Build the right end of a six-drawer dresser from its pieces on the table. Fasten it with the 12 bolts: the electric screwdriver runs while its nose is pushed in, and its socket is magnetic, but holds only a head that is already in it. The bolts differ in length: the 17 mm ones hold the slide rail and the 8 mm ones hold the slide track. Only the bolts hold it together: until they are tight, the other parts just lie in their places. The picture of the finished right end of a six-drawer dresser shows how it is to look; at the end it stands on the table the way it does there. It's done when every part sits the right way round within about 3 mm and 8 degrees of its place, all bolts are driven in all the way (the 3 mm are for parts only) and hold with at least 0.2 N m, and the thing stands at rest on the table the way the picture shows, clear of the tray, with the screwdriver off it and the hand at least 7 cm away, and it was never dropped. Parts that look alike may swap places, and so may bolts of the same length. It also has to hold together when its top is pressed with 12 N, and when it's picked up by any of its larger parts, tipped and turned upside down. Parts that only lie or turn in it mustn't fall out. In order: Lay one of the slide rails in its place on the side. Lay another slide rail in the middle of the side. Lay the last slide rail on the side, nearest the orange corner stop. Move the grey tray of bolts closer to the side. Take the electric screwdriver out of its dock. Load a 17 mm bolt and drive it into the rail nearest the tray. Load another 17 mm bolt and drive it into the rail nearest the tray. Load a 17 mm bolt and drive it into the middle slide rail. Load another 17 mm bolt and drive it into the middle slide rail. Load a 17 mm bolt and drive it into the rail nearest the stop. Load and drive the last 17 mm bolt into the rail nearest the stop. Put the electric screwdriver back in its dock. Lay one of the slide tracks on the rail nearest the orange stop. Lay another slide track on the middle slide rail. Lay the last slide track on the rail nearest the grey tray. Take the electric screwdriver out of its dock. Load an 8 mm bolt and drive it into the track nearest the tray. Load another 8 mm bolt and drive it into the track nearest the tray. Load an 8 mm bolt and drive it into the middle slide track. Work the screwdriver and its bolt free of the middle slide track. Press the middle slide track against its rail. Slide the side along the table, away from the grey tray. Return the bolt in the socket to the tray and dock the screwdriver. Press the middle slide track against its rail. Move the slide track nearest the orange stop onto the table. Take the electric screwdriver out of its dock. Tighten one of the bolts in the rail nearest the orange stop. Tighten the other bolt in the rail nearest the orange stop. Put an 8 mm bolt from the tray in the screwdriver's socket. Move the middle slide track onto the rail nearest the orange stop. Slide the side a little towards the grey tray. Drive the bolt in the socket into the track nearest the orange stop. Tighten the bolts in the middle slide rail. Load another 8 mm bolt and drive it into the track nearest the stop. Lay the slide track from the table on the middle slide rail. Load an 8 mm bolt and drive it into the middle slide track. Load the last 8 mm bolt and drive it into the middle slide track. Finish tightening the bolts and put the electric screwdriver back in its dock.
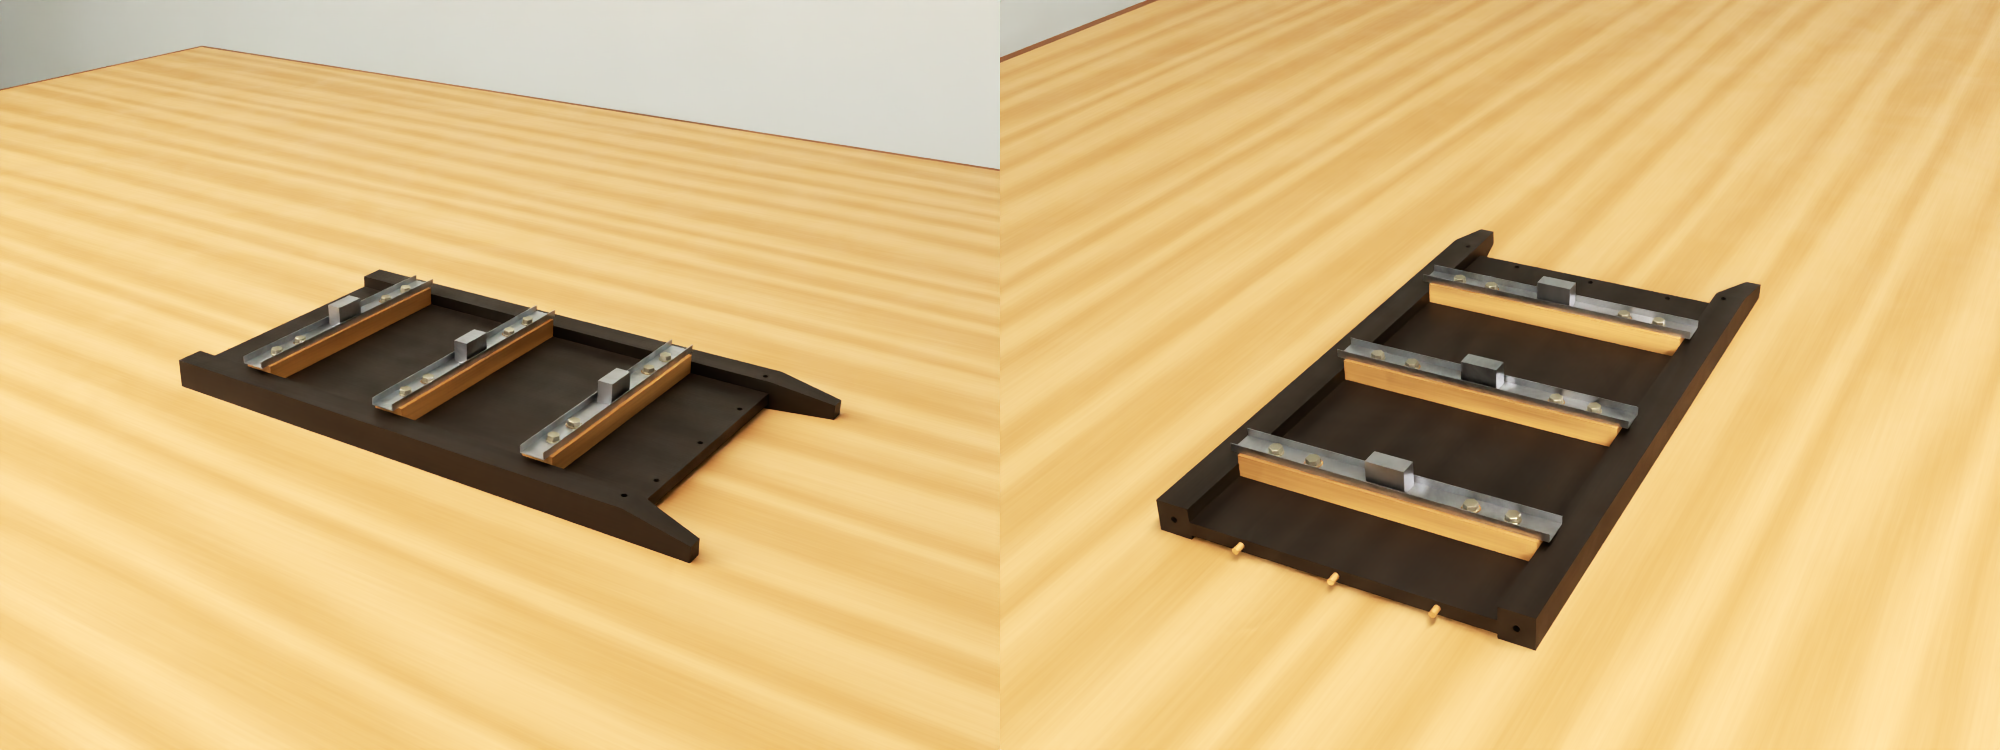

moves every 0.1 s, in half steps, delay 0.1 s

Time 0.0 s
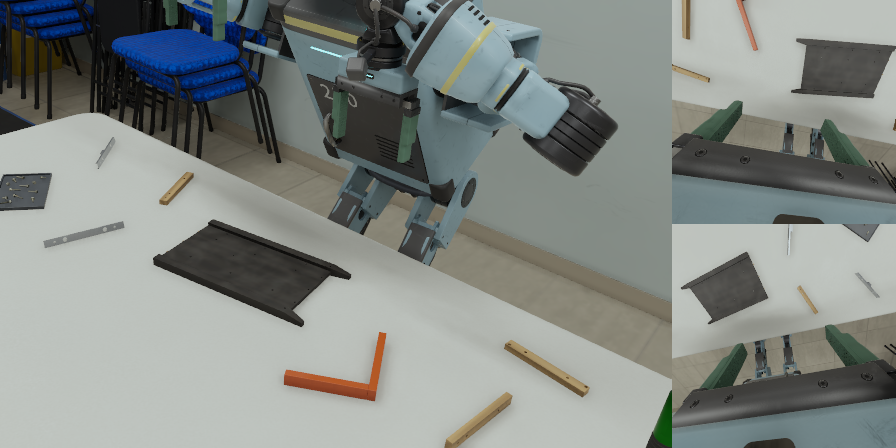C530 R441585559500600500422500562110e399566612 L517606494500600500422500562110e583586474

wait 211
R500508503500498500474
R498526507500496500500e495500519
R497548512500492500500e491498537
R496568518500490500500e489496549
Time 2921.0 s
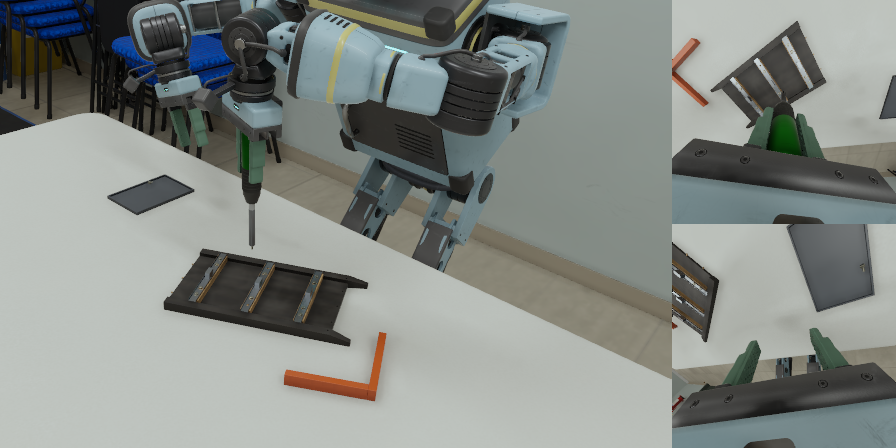C530 R436645572526594479438533571070e409607659 L472624495500600500448500585031e547578482

R466494531517456532500 L498518413
R471496528515462526500 L498524423499500498500
R476498524513468523500 L500532444
R481496518511474517500 L499536476
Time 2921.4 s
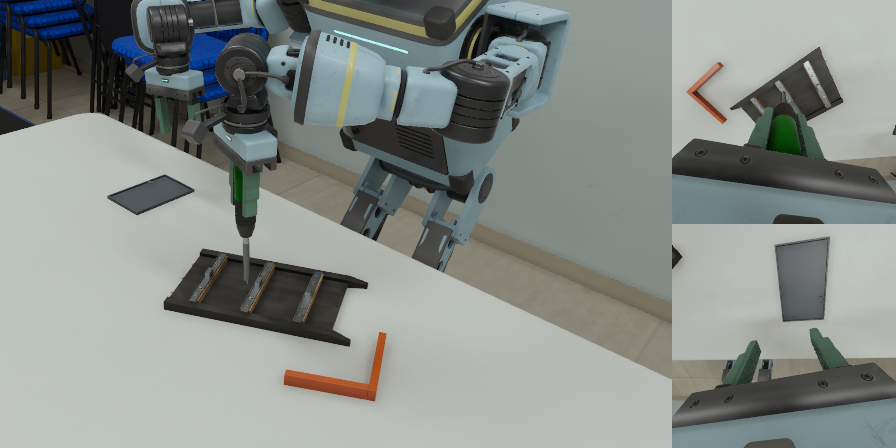C530 R428644579507600495413509549070e407606655 L472628477501600500448500585031e548581481

R487496513509482511500 L499530496
L500514503
hold
R500500500500500500500
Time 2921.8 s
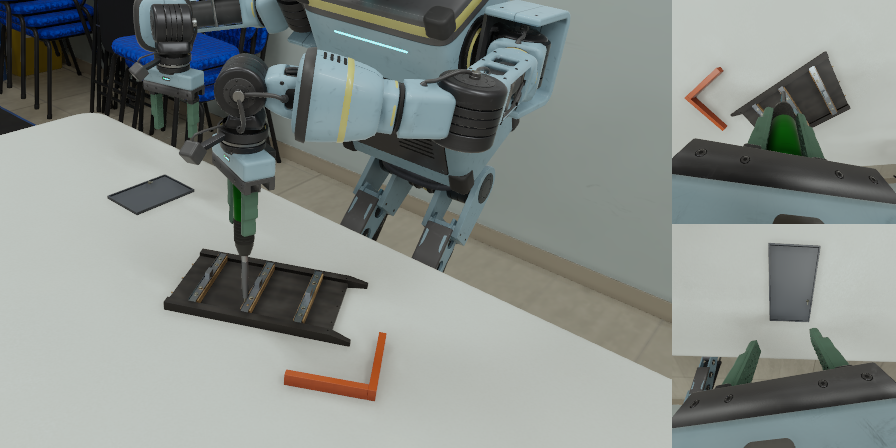C530 R426643581500600500408500540070e407605654 L471634475501600500448501585031e548584481

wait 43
L502500503
L505502509
L506504511
L504506505
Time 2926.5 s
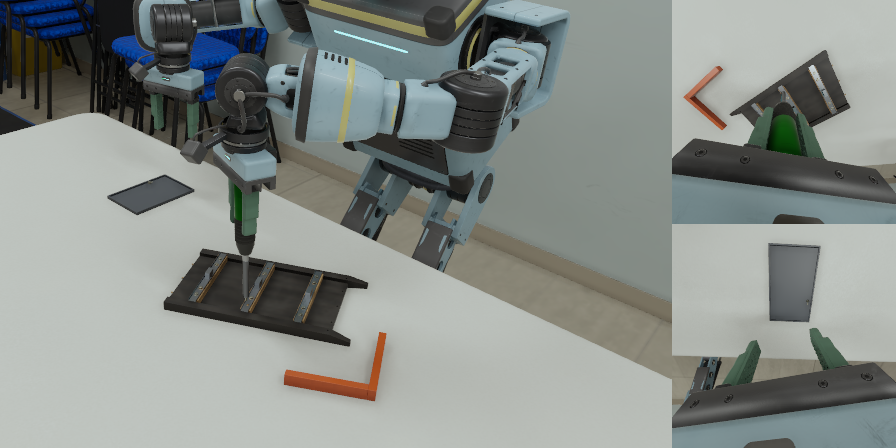C530 R426643581500600500408500540070e406605654 L472634476501600500448501585031e548584481

L501508502e503498498
Re499498498 L500506500
L501502502
L500498500
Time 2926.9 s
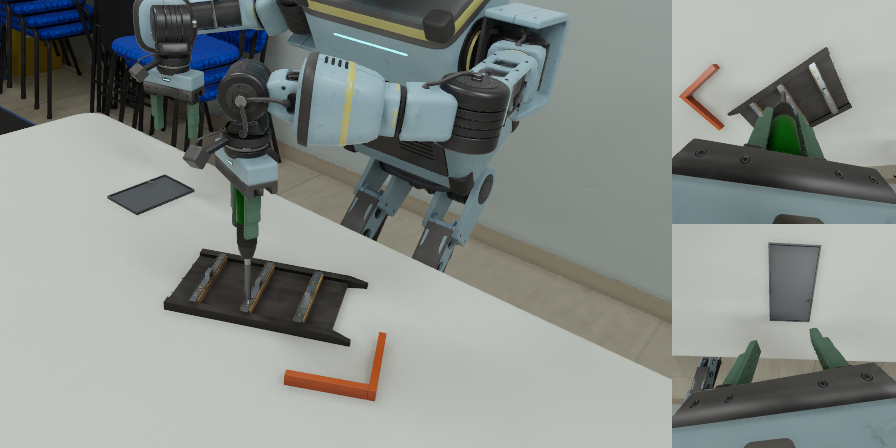C530 R426643581500600500408500540070e406606653 L472636477501600500448501585031e549584480

hold
hold
hold
hold
hold
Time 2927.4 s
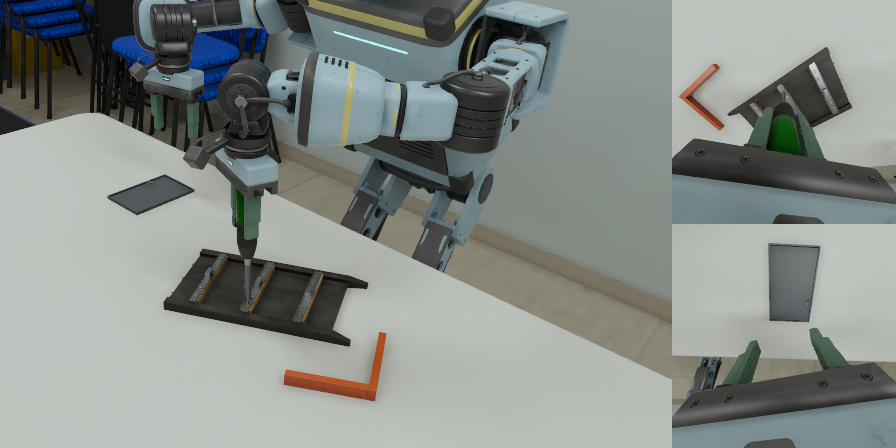C530 R426643581500600500408500540070e406605654 L472636477501600500448501585031e549584480

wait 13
L500500500
L501502502
L501504502
L500504500
L500504500
